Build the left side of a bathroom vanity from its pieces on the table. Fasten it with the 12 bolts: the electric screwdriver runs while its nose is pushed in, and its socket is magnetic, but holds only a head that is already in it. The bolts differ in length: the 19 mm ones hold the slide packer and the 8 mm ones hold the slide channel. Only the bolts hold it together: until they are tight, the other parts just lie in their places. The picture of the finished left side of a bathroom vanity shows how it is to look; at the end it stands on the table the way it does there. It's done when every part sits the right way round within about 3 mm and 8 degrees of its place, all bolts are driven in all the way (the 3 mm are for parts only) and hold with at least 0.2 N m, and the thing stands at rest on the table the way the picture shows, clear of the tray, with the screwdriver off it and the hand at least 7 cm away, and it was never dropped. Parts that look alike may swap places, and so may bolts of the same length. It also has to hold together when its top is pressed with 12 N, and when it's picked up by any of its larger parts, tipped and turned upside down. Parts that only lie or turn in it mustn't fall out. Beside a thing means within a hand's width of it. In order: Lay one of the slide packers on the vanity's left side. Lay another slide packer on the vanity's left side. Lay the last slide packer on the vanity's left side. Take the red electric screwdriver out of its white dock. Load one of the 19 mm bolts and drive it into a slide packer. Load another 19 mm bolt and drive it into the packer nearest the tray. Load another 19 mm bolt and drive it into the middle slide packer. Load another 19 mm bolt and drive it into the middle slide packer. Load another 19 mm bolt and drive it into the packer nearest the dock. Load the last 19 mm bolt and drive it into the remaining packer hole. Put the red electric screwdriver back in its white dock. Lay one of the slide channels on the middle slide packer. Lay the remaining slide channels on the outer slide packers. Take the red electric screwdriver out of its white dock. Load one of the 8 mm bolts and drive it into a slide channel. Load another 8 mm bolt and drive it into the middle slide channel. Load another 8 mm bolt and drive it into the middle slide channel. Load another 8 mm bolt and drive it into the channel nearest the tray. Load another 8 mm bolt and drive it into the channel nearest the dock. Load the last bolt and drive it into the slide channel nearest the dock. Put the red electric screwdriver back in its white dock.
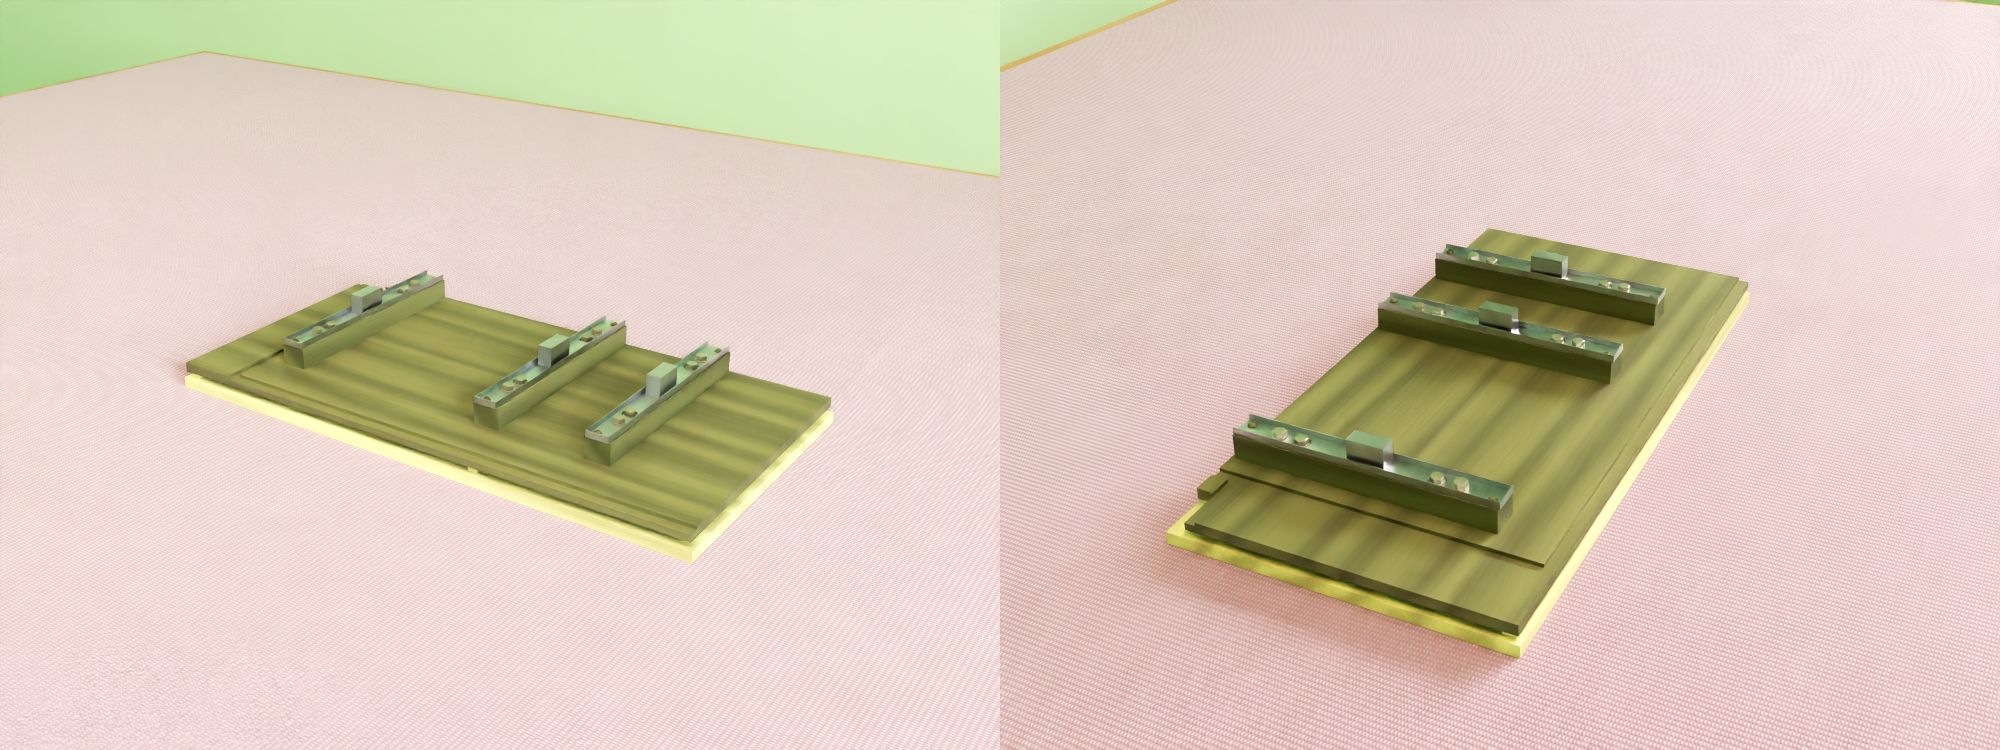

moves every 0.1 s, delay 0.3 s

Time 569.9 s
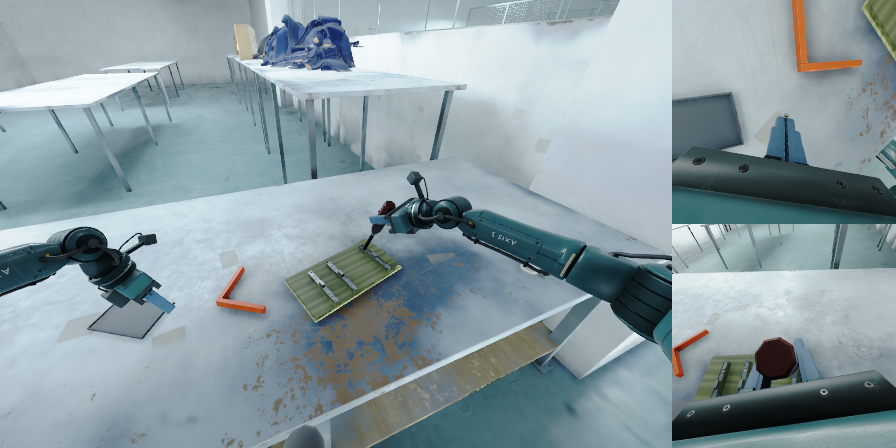C534 R528594397439544566571494570030e604563298 L409620341536592513582475448002e375549262

R501483496498500499500 L554488510521510477500
R497482495499500499500 L554486509522508477500e507526501
R485479490497499498500 L554486509523505477500
R474476484495500496500 L553485509523502478500
R464472480493500495500 L551485509523498480500
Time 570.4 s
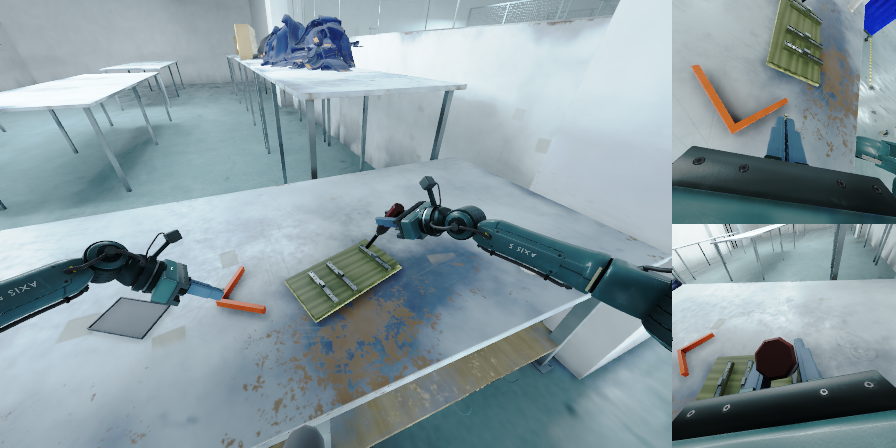C534 R531591393438540567572494570030e609562295 L438614346573563524551472419002e378560263

R461472479492500494500 L549486509522493482500
R459472478492500494500e480482520 L544487508520491484500
R458473478492500494500 L536487507516491487500
R458474478492500494500 L526487506511493492500
R458474477491500494500 L519488506506496495500
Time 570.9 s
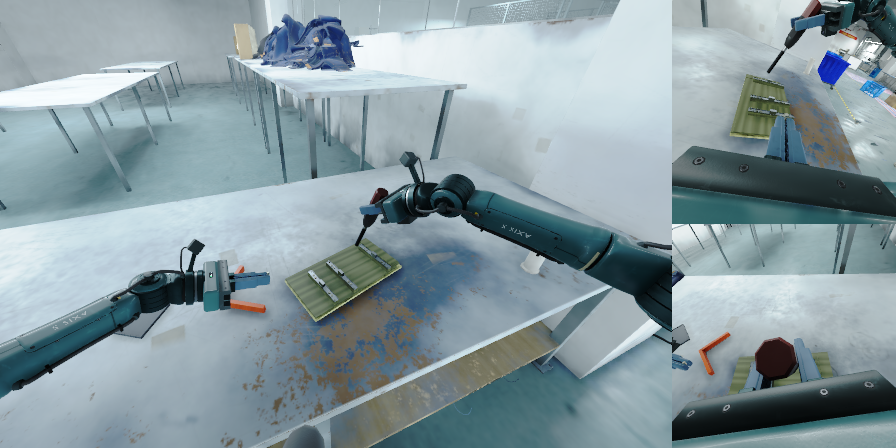C534 R517578385441551563571496570030e605556300 L465605352589519541544490411002e385578262

R459474477491500494500 L512490505
R458474477492499494500 L507493503
R461476478492500494500 L503496501
R464479479493500495500e464475512
R470484481495500496500 Le498499501
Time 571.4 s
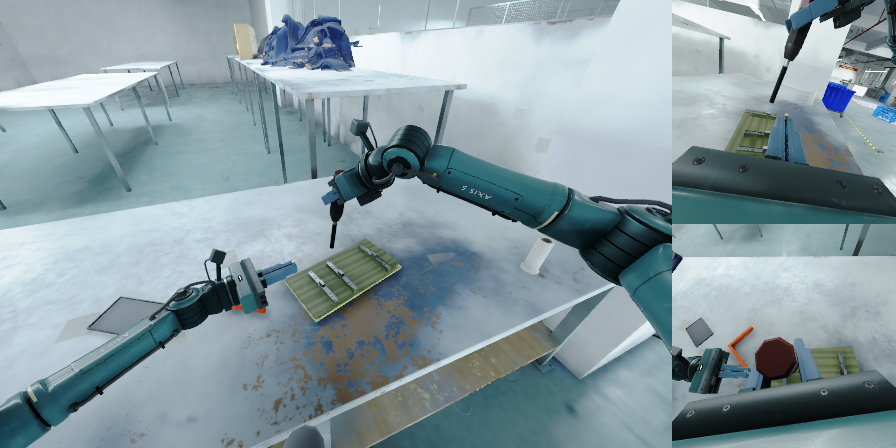C534 R496565373448566554571498571030e590546311 L478600355585499552552499415002e395590261

R476490482497500497500e477486505
R482498484 L500501499e497503501
R487499488
R492505491
R495501495
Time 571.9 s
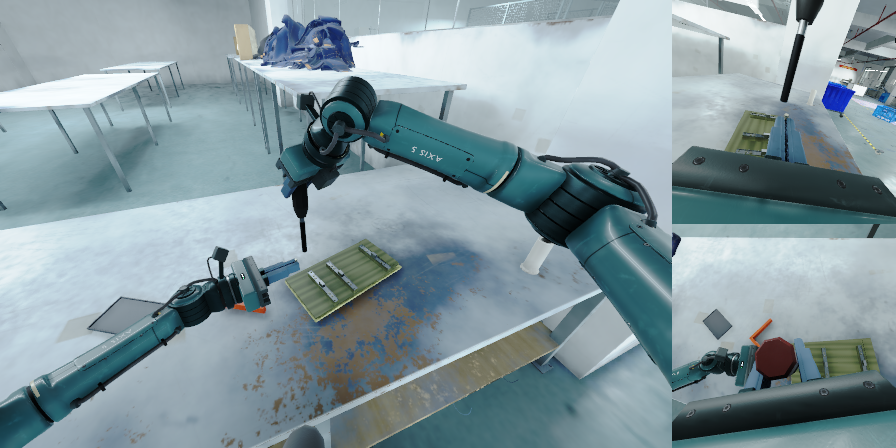C534 R479556362454576546571500571030e572537316 L479599355586499552552499414002e395589262

R498501497
hold
hold
R500499499499500500500
hold
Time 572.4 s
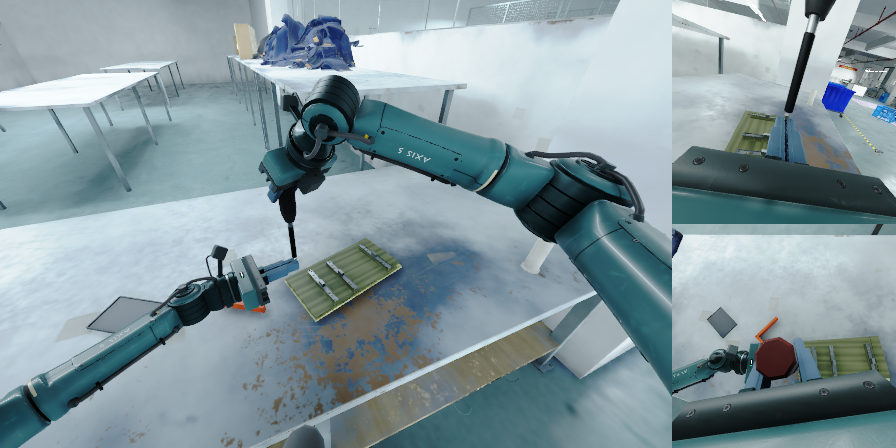C534 R474556358454576546571500571030e570536317 L479598355586499552552499414002e394589262

R500499500
hold
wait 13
L500499500500500500509
L500498499
L500497499
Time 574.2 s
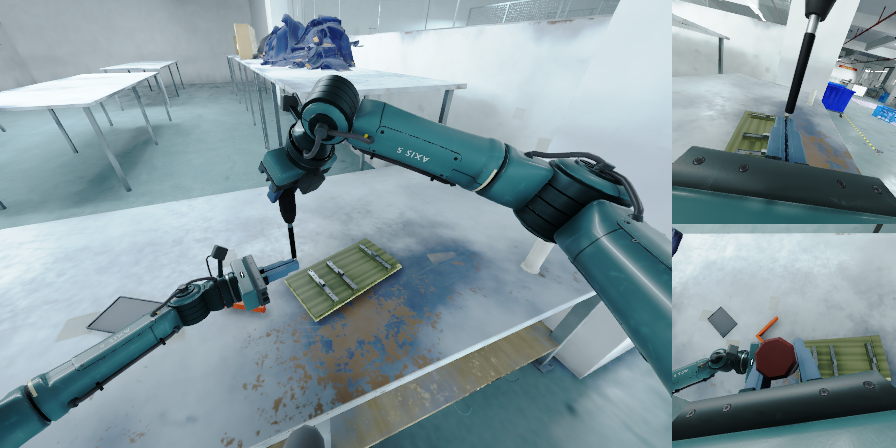C534 R474556358454577545571501571030e569536317 L479598355586499552552499414002e394589262

L501497499501500500509
L501496499
L501495499500500500500
L500495500
L500494500
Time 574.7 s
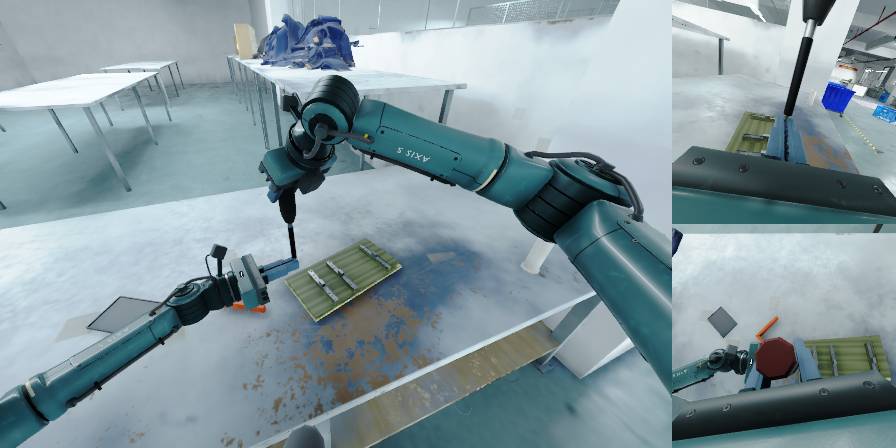C534 R474556358454577545571501571030e569536317 L479597355585499552552499414003e394588262

L500495500501500500509
L499497500
L498499499
L497501499500500499500
L497500498
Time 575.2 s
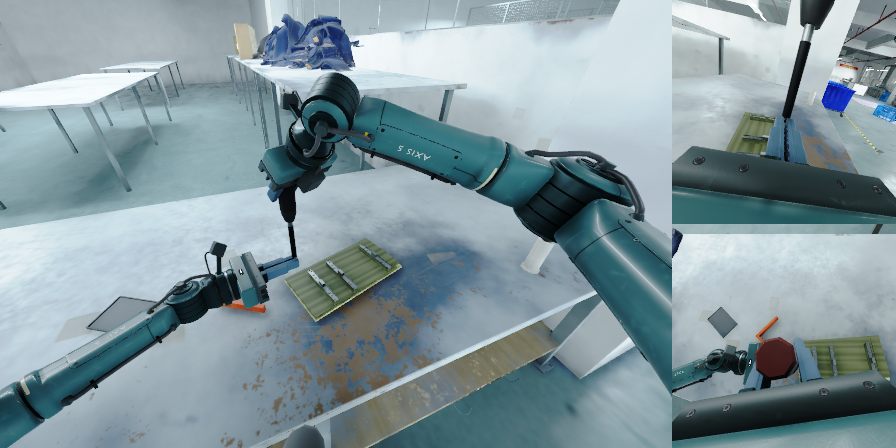C534 R474556358454577545571500571030e569535317 L479595355585500552552500415003e393587262

hold
L499499499
L500498500
L501496500
L501494500
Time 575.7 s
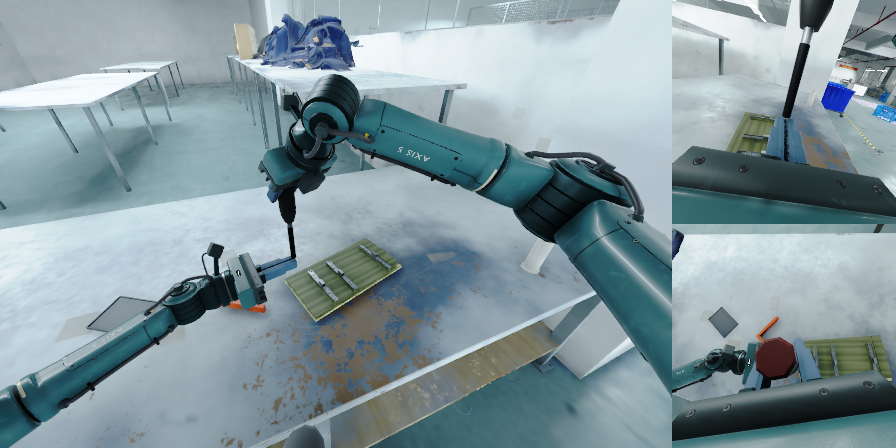C534 R474556358454576545571501571030e569536317 L478596354585499552552499415003e392587261

L501492500
hold
hold
L500498500
L500502500
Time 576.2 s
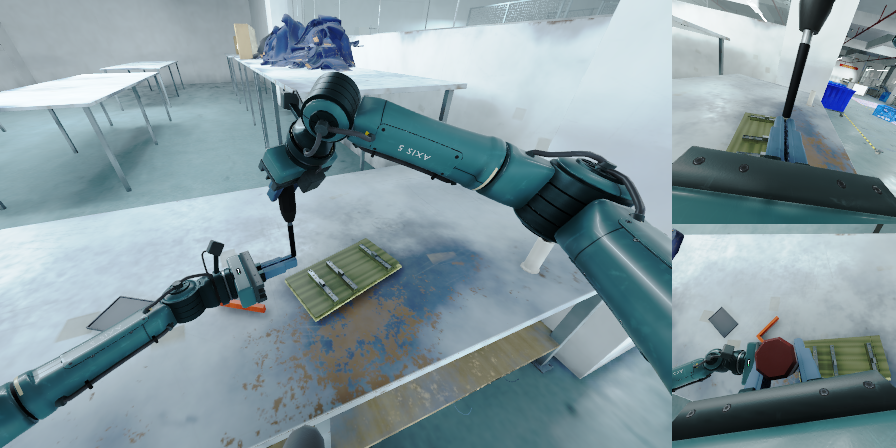C534 R474555358454577545571501571029e569535317 L478594354585500552552499415003e392586262

hold
hold
hold
hold
hold
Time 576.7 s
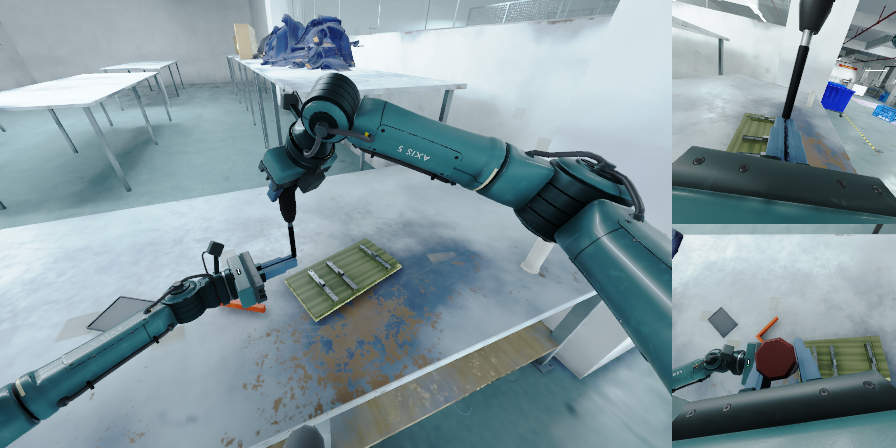C534 R474556358454576545571501571030e569536317 L478595354585500552552499415003e392587262

hold
hold
hold
hold
L500499500
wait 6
L500499500500500500514
L500500500500500500507
L500501499
L500502499
hold
R505501502e505498499 L495502497
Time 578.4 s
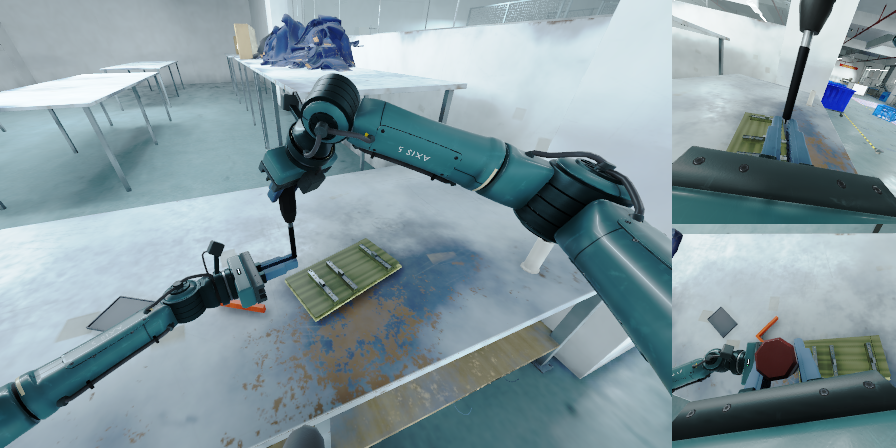C534 R474556358454577545571501571030e569536317 L478595354585500552552499415009e392587262

R511504506 L488504492500501501521
R523510513 L478506486499503506500
R532514517 L471507482497505514500
R540517521 L469506480496507521500
R544517523 L469505478495509526500
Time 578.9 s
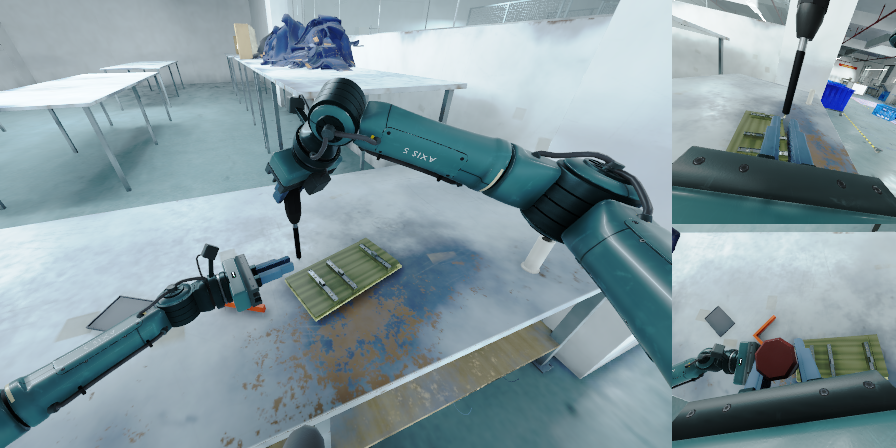C534 R477558360454577545571500571030e571535316 L475596352586501551551500414016e391587260

R545518524 L470505478495510528500
R545518524 L470505479494510529500
R543519524 L470504479494510529500
R543519525 L469503479494510529500e493465500
R544519525 L468503478494510530500
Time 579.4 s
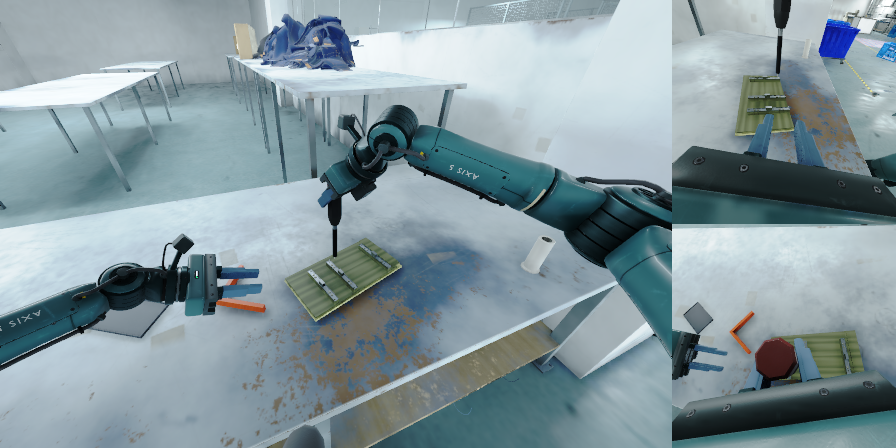C534 R499567372454577545571501571030e586542312 L459599341584540537536511407030e376564257

R545519525501500500500 L467502478494510530500
R542519523 L466502477494510530500
R538517520 L465501478494510529500
R530516515 L465501478494510529500
R520517510 L467500479494510528500
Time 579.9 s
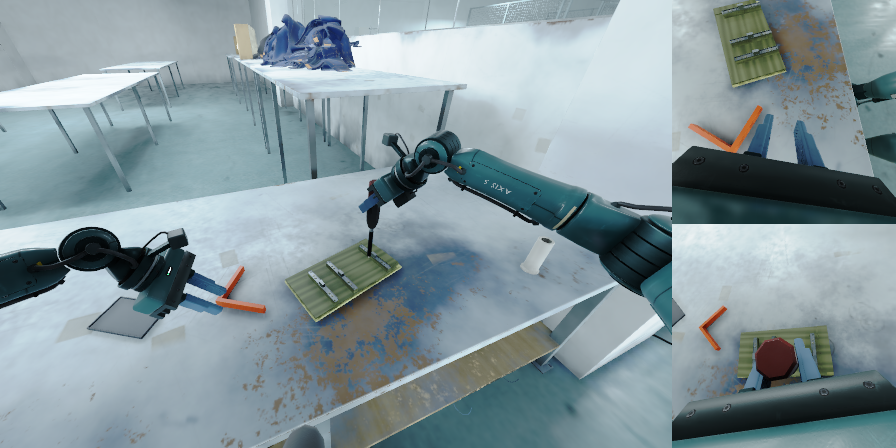C534 R521578385454576546570500571030e597549307 L443601330556581518512513402030e372548256

R510515506 L471500481495510525500
R504515503 L476500484496508521500
R501511500 L483499488497506515500
R500507499 L489499492497504510500
L494500496498502506500
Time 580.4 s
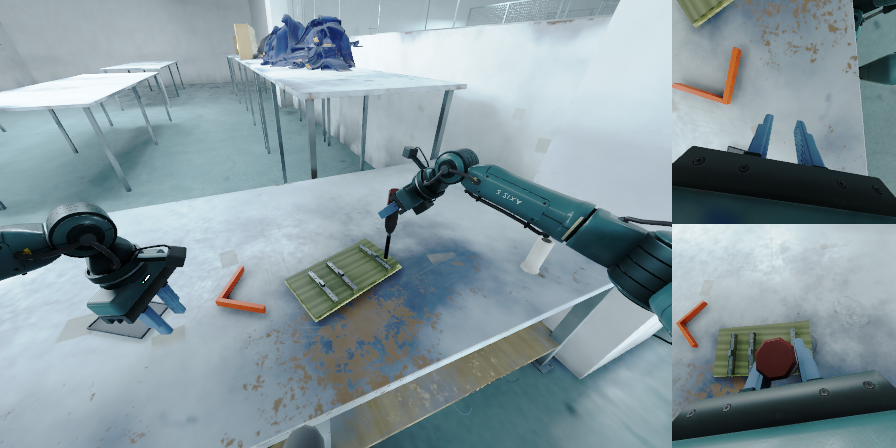C534 R533587392454576546571500571030e600553304 L426601319514599503490505401030e372542257

R500500500
hold
L500500499
hold
hold
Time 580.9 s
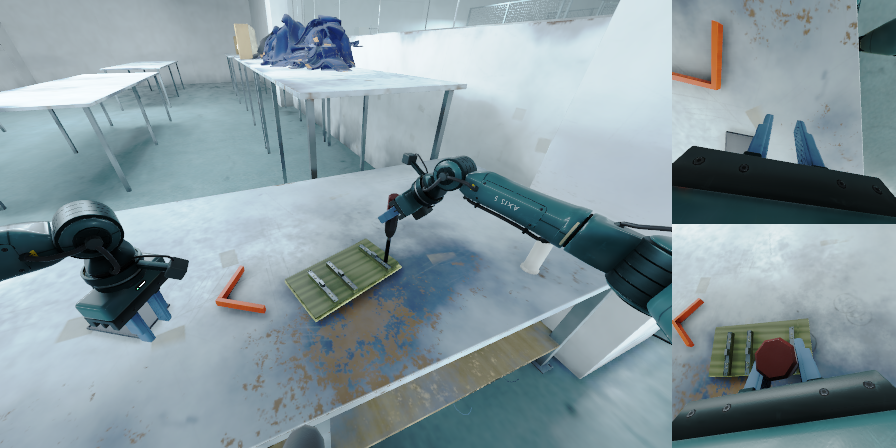C534 R533590392454576546571500571030e600554304 L421601316501600500486500401030e373541258

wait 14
R499500500
R499502500
R499503500
R500503500
R500502499
R500502499
R499501500
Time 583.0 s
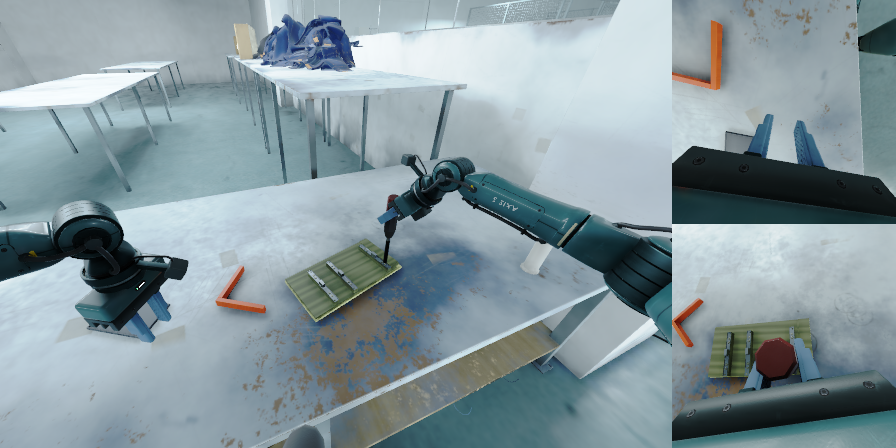C534 R533591392454576546571500571030e600555304 L421601316501600500485500401030e373541258

R499501500
R499500499
R500500498
R502500499
R502500500
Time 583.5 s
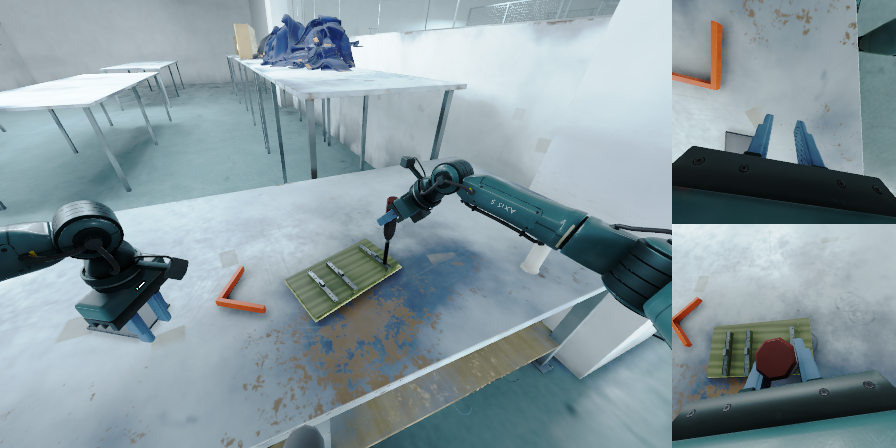C534 R532592392454577545571500571030e599555304 L421601316501600500485500401030e373541258

hold
R500501500
hold
hold
hold
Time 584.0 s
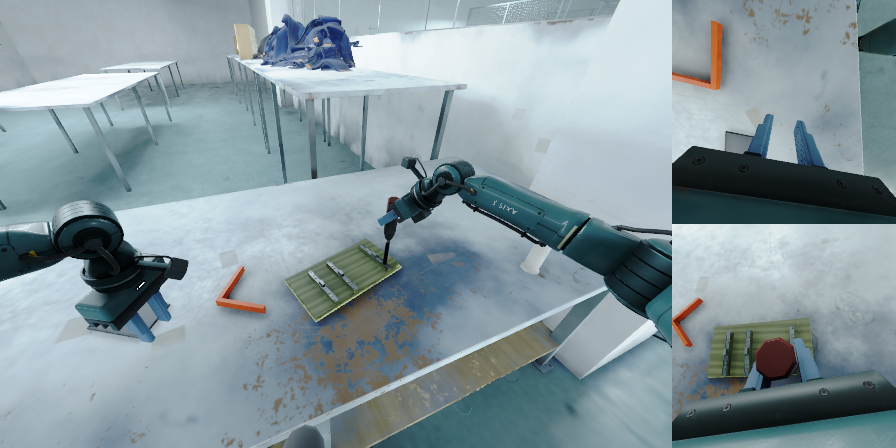C534 R533592392454576546570500571030e600555304 L421601316501600500485500401030e373541258

R500501500
hold
hold
hold
hold
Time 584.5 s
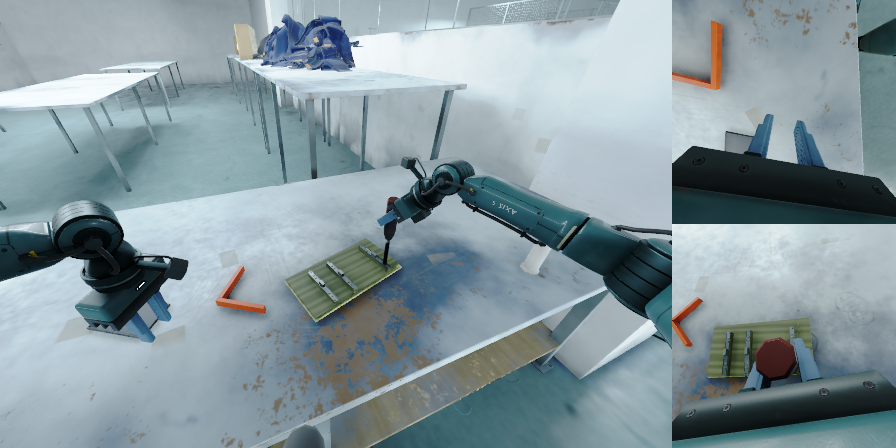C534 R533592392454576546571500571030e600555304 L421601316501600500485500401030e373541258

hold
hold
hold
hold
hold
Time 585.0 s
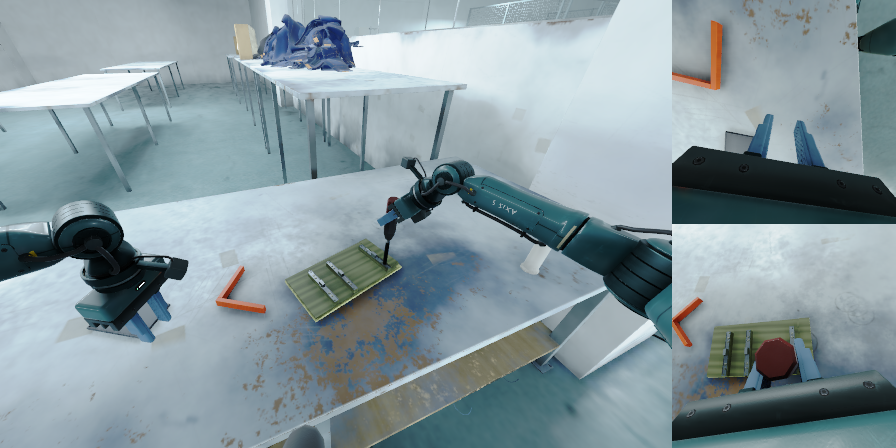C534 R533592392454576546571500571030e600555304 L421601316501600500485500401030e373541258

hold
hold
hold
hold
hold
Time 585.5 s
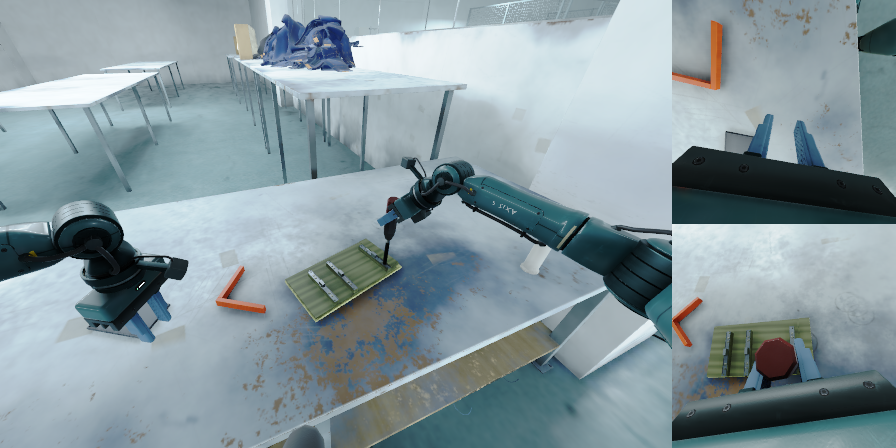C534 R533592392454576546571500571030e600555304 L421601316501600500485500401030e373541258

R500502500
R500504500
R500506500
R500507500
R500508500
